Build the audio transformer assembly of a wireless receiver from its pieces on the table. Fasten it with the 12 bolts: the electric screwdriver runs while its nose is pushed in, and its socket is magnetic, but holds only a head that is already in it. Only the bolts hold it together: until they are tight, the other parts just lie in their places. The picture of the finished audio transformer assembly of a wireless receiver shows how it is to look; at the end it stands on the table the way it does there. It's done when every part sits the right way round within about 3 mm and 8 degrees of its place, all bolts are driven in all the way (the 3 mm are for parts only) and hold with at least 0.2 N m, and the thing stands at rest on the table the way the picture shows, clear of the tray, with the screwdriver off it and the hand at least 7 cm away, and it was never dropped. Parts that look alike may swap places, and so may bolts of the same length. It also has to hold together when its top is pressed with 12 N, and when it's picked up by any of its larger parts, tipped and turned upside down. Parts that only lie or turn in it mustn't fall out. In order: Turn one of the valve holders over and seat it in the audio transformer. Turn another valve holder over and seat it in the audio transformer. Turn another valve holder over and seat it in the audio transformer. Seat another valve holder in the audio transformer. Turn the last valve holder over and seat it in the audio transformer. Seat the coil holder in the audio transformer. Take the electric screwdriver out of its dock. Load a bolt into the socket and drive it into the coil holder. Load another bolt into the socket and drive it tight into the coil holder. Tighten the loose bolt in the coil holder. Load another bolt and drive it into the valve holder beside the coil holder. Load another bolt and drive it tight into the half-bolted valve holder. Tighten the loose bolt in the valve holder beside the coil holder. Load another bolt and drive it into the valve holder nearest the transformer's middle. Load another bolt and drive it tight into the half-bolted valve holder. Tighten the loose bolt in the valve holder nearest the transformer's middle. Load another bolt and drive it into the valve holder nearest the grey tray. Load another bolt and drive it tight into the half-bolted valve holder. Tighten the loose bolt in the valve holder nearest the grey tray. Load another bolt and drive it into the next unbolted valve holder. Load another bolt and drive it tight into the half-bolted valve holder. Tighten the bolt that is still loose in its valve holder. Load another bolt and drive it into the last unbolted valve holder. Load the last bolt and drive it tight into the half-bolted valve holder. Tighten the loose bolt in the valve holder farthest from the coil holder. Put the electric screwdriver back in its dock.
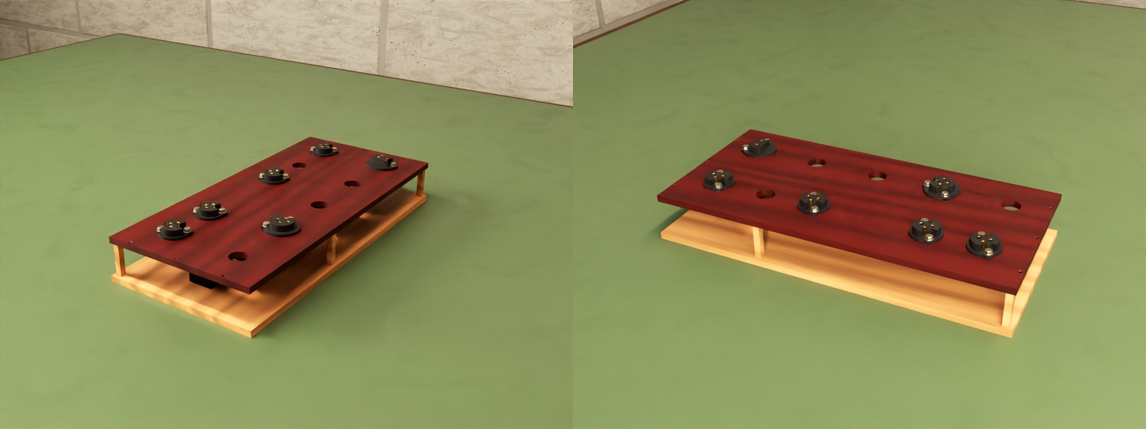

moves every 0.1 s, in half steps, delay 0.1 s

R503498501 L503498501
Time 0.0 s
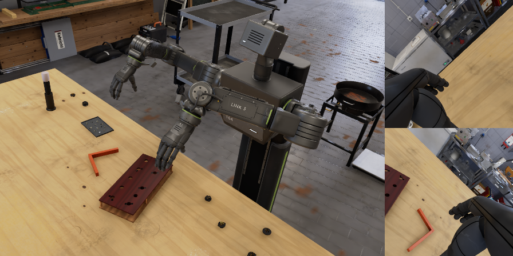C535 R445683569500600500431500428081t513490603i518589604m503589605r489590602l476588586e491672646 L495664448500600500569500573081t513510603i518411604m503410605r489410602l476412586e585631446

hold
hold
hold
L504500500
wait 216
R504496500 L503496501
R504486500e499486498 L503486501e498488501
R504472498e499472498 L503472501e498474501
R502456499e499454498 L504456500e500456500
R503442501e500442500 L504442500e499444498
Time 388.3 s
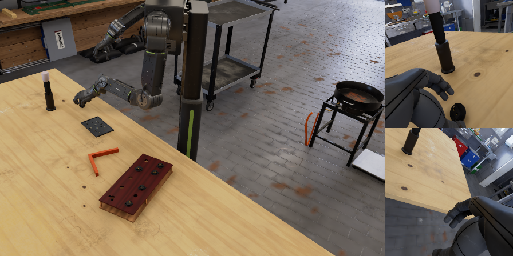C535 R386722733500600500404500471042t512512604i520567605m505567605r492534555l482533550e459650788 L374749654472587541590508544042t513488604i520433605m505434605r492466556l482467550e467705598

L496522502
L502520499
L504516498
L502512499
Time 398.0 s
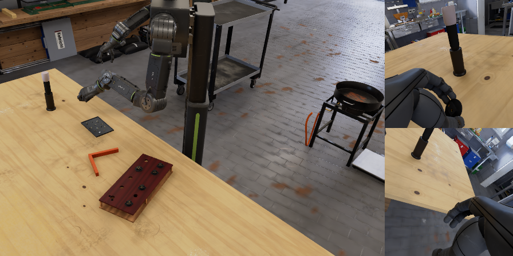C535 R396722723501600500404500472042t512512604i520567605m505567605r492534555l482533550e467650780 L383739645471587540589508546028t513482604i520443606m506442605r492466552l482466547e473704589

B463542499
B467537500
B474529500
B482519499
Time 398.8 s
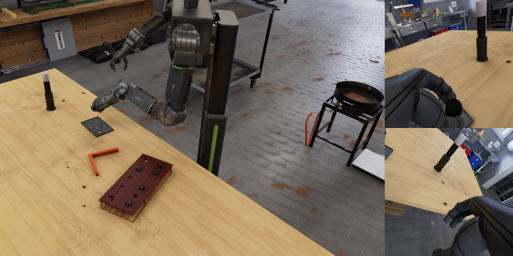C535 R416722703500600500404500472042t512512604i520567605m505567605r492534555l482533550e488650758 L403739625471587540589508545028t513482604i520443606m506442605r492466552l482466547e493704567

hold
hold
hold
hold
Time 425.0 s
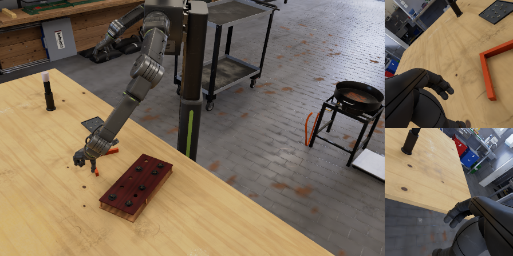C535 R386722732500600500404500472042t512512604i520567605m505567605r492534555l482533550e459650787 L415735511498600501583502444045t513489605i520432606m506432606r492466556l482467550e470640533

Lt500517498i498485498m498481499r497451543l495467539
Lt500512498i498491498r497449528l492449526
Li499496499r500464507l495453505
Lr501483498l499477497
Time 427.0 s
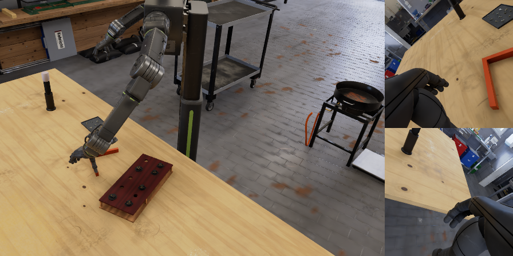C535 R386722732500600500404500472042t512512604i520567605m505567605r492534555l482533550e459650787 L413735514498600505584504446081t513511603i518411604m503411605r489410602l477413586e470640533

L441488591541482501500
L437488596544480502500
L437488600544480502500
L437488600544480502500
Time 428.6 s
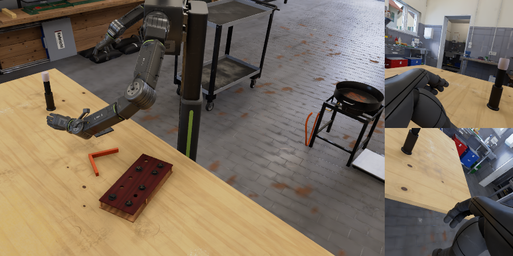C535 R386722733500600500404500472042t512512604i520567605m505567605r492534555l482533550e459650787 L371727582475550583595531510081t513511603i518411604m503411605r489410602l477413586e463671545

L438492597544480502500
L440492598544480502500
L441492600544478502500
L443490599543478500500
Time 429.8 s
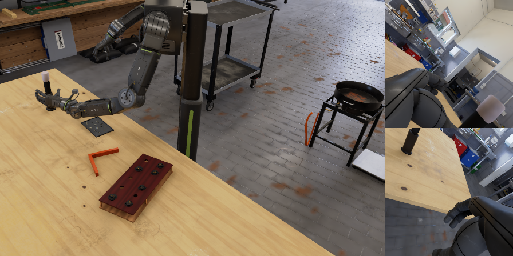C535 R386722733500600500404500472042t512512604i520567605m505567605r492534555l482533550e459650787 L342721629449494586585512551081t513511603i518411604m503411605r489410602l477413586e449698586

hold
L501500502
hold
hold
hold
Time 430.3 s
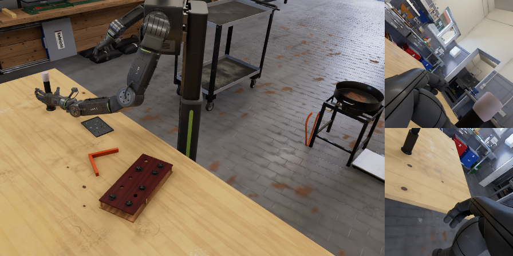C535 R386722733500600500404500472042t512512604i520567605m505567605r492534555l482533550e459650787 L341721631449493586585511552081t513511603i518411604m503411605r489410602l477413586e447699588

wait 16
L503498501
L499498507
L494498519
L482496536
L476496550
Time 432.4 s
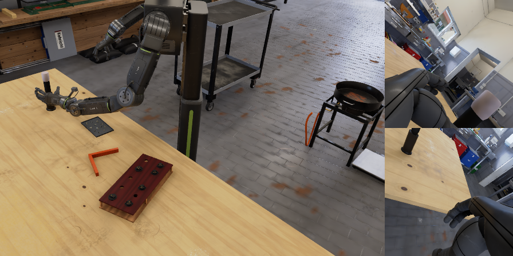C535 R386722733500600500404500472042t512512604i520567605m505567605r492534555l482533550e459650787 L340721633449493586585511552081t513511603i518411604m503411605r489410602l477413586e447699589

L472496559
L473498561
L475496560
L477494557
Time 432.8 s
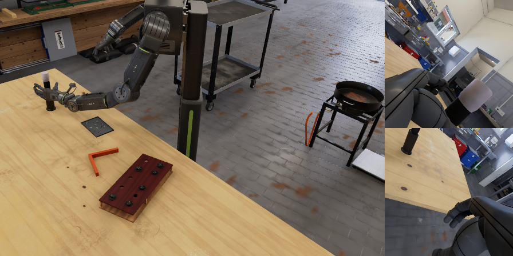C535 R386722733500600500404500472042t512512604i520567605m505567605r492534555l482533550e459650787 L335721643449493586585511552081t513511603i518411604m503411605r489410602l477413586e442698597

L481494550
L482494543
L486496534
L489496526
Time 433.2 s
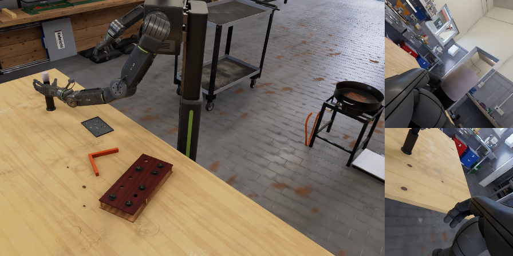C535 R386722733500600500404500472042t512512604i520567605m505567605r492534555l482533550e459650787 L331720652449493586585512552081t513511603i518411604m503411605r489410602l477413586e437697604

L493498517
L498500510
L501498506
hold
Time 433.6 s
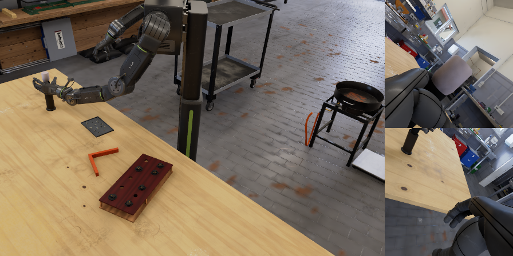C535 R386722733500600500404500472042t512512604i520567605m505567605r492534555l482533550e459650787 L330720655449493586585511552081t513511603i518411604m503411605r489410602l477413586e435696608

L502498499
hold
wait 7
Lt502494502i500514503m500505500r500501500
Lt508479503i500542495m501526497r500518501l500505502
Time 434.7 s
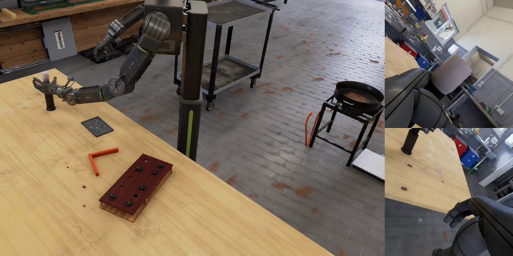C535 R386722733500600500404500472042t512512604i520567605m505567605r492534555l482533550e459650787 L330720656449493586585511552081t513511603i518411604m503411605r489410602l477413586e434696608

Lt512452496i500555471m501552474r501549487l502529505
Lt513446485i500537448m501548455r502557461l505553488
Lt509457481i500513457m500527455r502538449l504550462
Lt504479487r501512463l501525457
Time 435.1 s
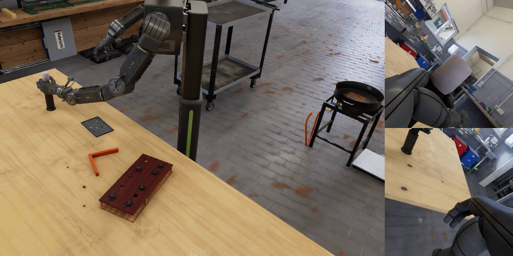C535 R386722733500600500404500472042t512512604i520567605m505567605r492534555l482533550e459650787 L330720656449493586585511552000t524469602i517468577m504460582r490458589l480444591e434696608

Lt501493494i500496489m500501490l500503471
Lt500496497i500494490m501500491r500498490l501497485
Li500493490m501499491r500497489l501495485
Lt501495497i500493489m501498490r501496489l501494484
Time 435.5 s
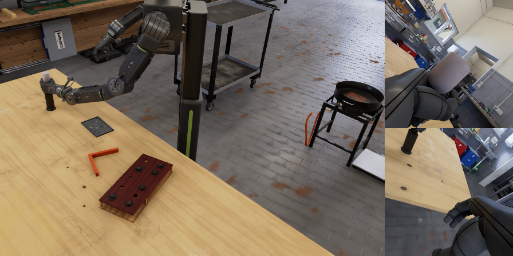C535 R386722733500600500404500472042t512512604i520567605m505567605r492534555l482533550e459650787 L329720656449493586585512551000t528451590i517469561m504468563r492472560l481472559e434696608

Lt501497497i500492489m500498489r501495488l500492483
Lt500497497i501491488m500497488r500494488l501493483
Lt500497497r500494487
L505500493i501490488m501496487r500493487
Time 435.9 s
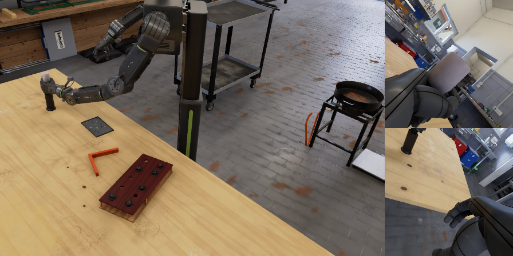C535 R386722733500600500404500472042t512512604i520567605m505567605r492534555l482533550e459650787 L329720656449492586585512551000t529449588i517470560m504469562r492473558l481473557e434695609

L505496493m501495487r500492486l501493483
L505488493
L505478493m500494486l501493483
L505464493r499492486l501492483
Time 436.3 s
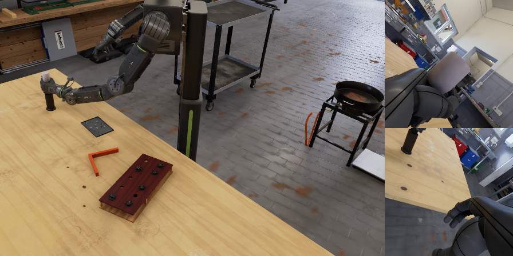C535 R386722733501600500404500472042t512512604i520567605m505567605r492534555l482533550e459650787 L329719656449492586585512551000t529448587i517470560m505470561r492474557l482473557e434696608

L504448495l501492482
L504432498m500494486
L500416500r500491486
L499406498m501494485
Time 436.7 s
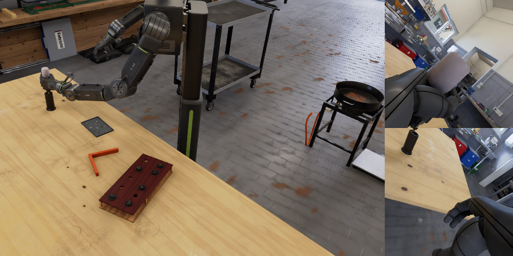C535 R386722733500600500404500472042t512512604i520567605m505567605r492534555l482533550e459650787 L330713655449493586585511552000t529448587i517470559m504470560r492474556l482474556e438697606

L503400496l501492482
L505404497
L505424497
L504446498l501491482
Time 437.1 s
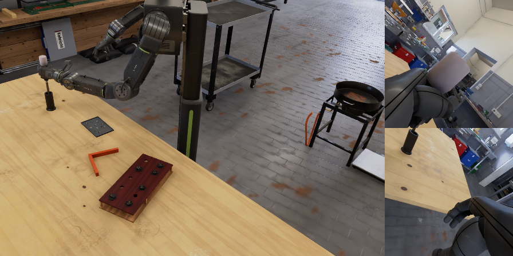C535 R386722733500600500404500472042t512512604i520567605m505567605r492534555l482533550e459650787 L330697656449494586585511552000t530448587i517471559m505470560r492474556l482475555e441699604

L502470499
L502484499m500494485l501491481
hold
L504496498
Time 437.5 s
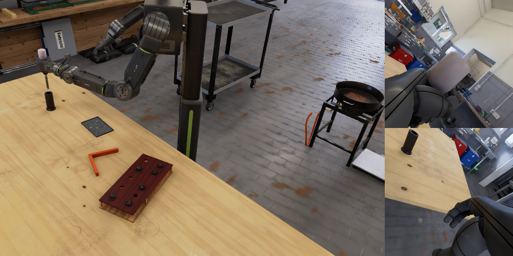C535 R386722733500600500404500472042t512512604i520567605m505567605r492534555l482533550e459650787 L330690656449493586585511552000t530448587i517471559m505470560r492474556l482475555e441699604

Ll501491481
Li500489489
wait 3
Lt499497499
Lt499496498i501489489m500494485
hold
Lt499495498
Lt499495497
Lt499494497
Lt498494496
Lt498493496
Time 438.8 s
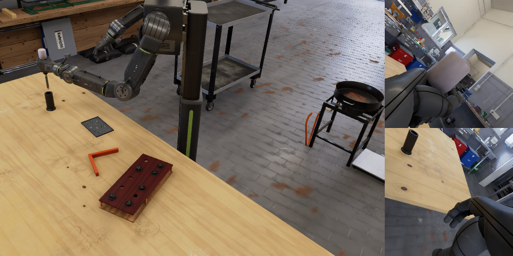C535 R386722733500600500404500472042t512512604i520567605m505567605r492534555l482533550e459650787 L330690656449493586585511552000t529447587i516471559m504471560r492475556l482475555e441699604

Lm501493484
Lt498493496i501489490
Lt498493495
hold
hold
Lt498493495
hold
Ll501492481
Lt499493496
hold
Lt499492496l500492482
Lt498492495
hold
Li502489490
Lm500493485
hold
Lt498492494
hold
hold
Li501489489
hold
hold
hold
hold
hold
Lt497492495
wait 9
Lt498492495
Li502489489
hold
hold
Lt498491494
hold
hold
Lt498491494
hold
hold
Lt499491493
hold
B500501502
Lt498492494 B500504509
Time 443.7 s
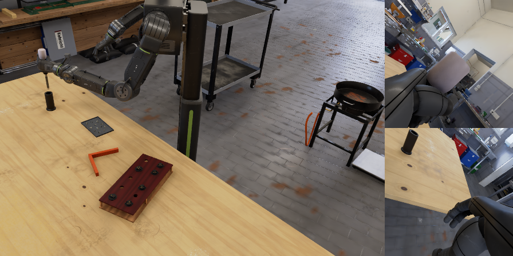C535 R386722733500600500404500472042t512512604i520567605m505567605r492534555l482533550e459650787 L330690656449493586585511552000t530445585i517470559m505471560r492475556l482475555e441699604

B499509518
B498515527
B497520537
B497524545
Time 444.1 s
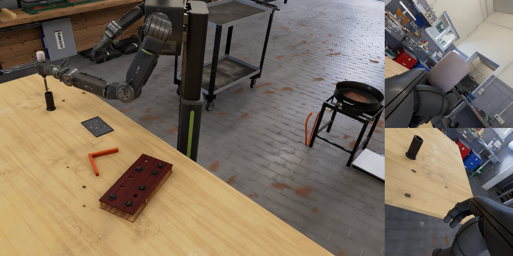C535 R384723727500600500405500469042t512512604i520567605m505567605r492534555l482533550e453650782 L330690648446493584583511555000t530445584i517470559m505471560r492475556l482475555e445699598

Lt498493495 B496527553
L502498499497500499500 B496531560
B495534566
L504496498t498493496 B494537571
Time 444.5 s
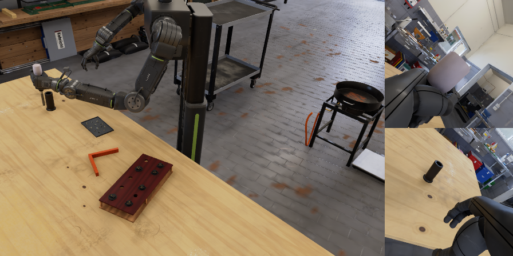C535 R377722695500600500412500453042t512512604i520567605m505567605r492534555l482533550e437650763 L338690608432493573572511568000t530445584i517470559m505471560r492475556l482475555e458699580

B494539575
B494541578
Lt498493496r500490487 B493541580
B492542581
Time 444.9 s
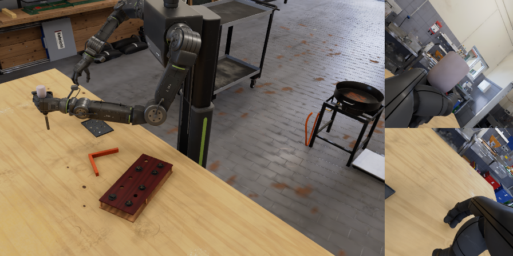C535 R376722652500600500425500434042t512512604i520567605m505567605r492534555l482533550e419650733 L357690559417494556555512583000t530445585i517470559m505471560r492475556l482475555e481699559

B493541580
B494540578
B494539575
Li501489490 B494537571
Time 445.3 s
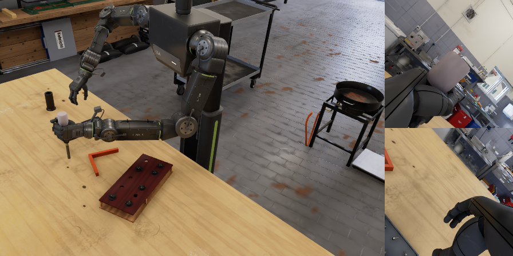C535 R386722608500600500443500418042t512512604i520567605m505567605r492534555l482533550e409650696 L391690512406494535534512593000t530445585i517470559m505471560r493475556l482475554e510699542

Lm501493485 B494534566
B495531560
B496528553
B497524545
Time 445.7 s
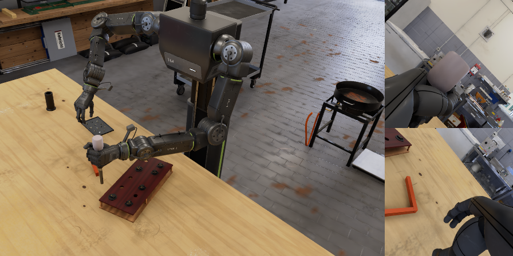C535 R403722573500600500461500408042t512512604i520567605m505567605r492534555l482533550e407650665 L427690481401494515514512598000t530445585i516470559m505472559r493475556l482475555e537699534

B498519537
Lr499491488 B498514528
Lt498493495 B499509518
Lm500492487 B500505509
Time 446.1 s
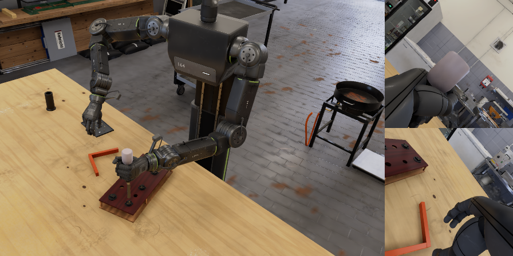C535 R415722555500600501472501404042t512512604i520567605m505567605r492534555l482533550e409650646 L450690466400494503503511599000t530445585i516470559m505472559r493475556l482475555e553699532

hold
hold
hold
Lm500492487
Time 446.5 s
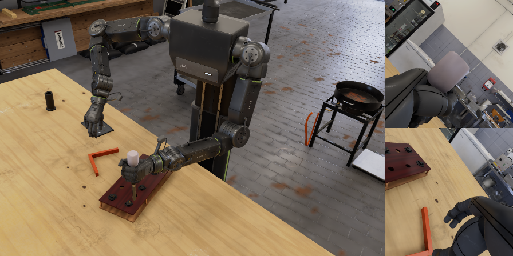C535 R417722553500600500473500404042t512512604i520567605m505567605r492534555l482533550e409650644 L453690464400494502501512599000t530445585i516470559m505472559r492475556l482475555e555699532

hold
hold
hold
L503498501i501490489m500492488
